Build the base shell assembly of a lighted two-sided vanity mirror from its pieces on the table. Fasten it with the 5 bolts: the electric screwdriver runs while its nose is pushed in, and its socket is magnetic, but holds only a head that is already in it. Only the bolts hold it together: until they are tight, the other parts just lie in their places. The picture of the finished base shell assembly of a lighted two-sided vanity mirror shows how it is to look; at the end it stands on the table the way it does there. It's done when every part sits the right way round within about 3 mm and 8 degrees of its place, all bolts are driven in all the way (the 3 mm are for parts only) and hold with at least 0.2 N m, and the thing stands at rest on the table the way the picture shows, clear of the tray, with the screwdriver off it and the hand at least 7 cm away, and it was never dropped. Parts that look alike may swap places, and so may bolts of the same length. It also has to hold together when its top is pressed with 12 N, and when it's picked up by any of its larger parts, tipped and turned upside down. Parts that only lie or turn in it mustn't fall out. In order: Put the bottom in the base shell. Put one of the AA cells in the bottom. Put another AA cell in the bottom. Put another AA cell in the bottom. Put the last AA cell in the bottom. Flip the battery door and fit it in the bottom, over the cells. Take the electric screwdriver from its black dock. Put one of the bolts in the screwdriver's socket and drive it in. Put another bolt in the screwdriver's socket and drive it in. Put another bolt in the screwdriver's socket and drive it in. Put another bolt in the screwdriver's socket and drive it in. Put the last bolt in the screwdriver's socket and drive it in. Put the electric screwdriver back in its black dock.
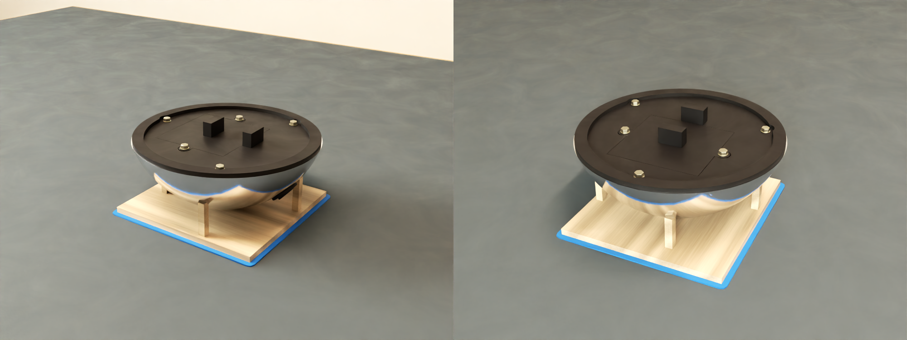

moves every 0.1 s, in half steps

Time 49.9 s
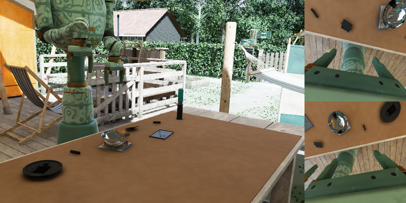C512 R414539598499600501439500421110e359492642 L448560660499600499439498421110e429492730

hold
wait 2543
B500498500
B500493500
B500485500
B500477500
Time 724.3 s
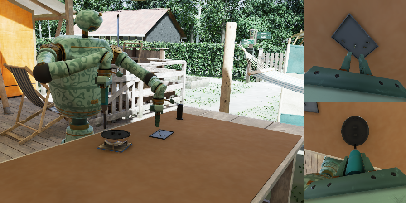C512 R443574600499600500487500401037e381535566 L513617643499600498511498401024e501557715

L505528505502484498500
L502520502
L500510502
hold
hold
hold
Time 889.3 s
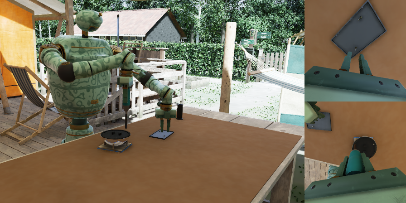C512 R470574604500600501487501401037e405534576 L523620632502600499599498516024e495555698

hold
hold
hold
hold
hold
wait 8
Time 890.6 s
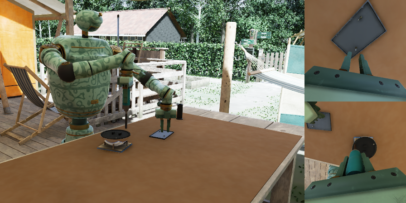C512 R470574604500600501487501401037e405534576 L523620632502600499599498516024e495555698

hold
hold
hold
hold
hold
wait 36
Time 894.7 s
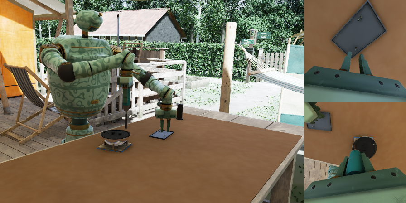C512 R470574604500600501487501401037e405534576 L523620632502600499599498516024e495555698

hold
hold
hold
hold
hold
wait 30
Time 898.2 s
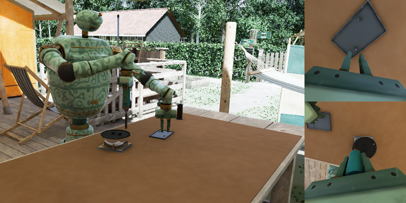C512 R470574604500600501487501401037e405534576 L523620632502600499599498516024e495555698

hold
hold
hold
hold
hold
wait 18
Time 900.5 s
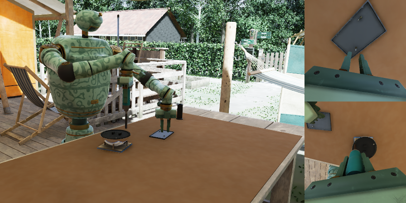C512 R470574604500600501487501401037e405534576 L523620632502600499599498516024e495555698

hold
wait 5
L500500502500500500503
L497504506
R498500500 L496510512500498500489
R498502500 L495518517500494500500
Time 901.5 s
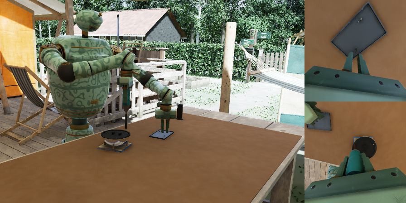C512 R470574604500600501487501401037e405534576 L523622634502600500599498517015e495556699

R498502500 L497522520500492500496
R498502502 L495520517500494500500
R498504502 L495518515500496500500
R498504502 L496514510500496500500
R498502500 L497512504
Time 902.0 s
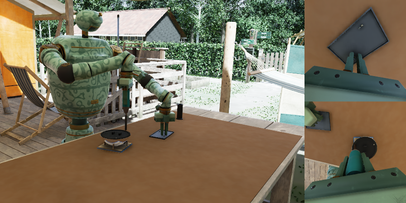C512 R469576604500600501487501401037e404535576 L522627637502600500598499522011e495559703

R498502500 L498508500
R500502502 L498506500
R499502504
R500504502 L500500502500500500496
hold
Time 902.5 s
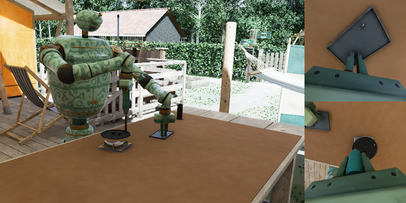C512 R469578604499600501487500401037e404536576 L522629637501600500598499522006e495560702

R498502500
L497498504
R498500502 L493498505
L490498509
L490500511
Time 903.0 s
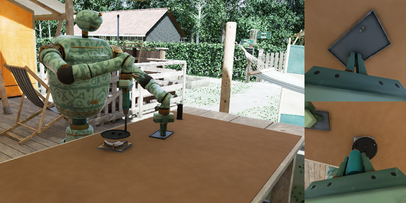C512 R469578604500600500487500401037e404537576 L520628638502600500598499522006e495560704

L492500509
L493500507
hold
L498498502500500500504
hold
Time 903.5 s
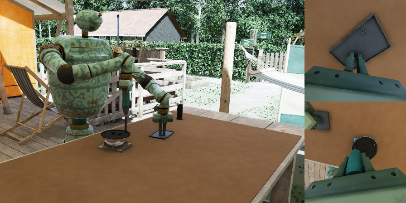C512 R469578604500600500487500401037e404537576 L519628639502600500598498522010e496561706

hold
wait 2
L501498494
L502498488
L503498482
L503500484
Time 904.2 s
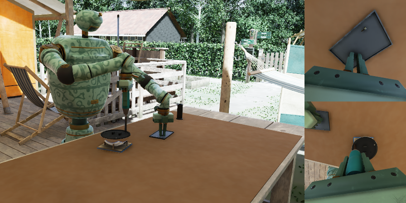C512 R469578604500600500487500401037e404537576 L520628637501600500598499522010e495560703

L502500488
hold
hold
L500498500500500500489
hold
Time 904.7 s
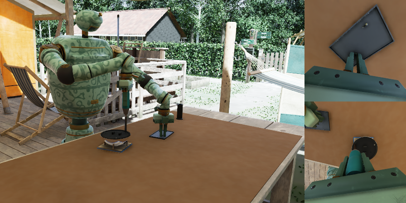C512 R469578604500600500487500401037e404537576 L520628636501600500598499522006e494560701

hold
hold
hold
hold
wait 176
L500500500500500500515
